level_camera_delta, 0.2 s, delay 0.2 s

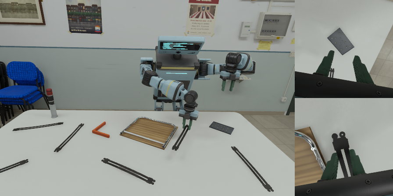R 267 588 940, -2 100 -3, 89 0 -45, 27. L 553 376 1094, 0 100 -1, 100 0 2, 44. Base. Camera 654, 1 38 92, 100 -2 0

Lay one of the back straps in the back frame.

R452496474496557499490 L500503500501500500500
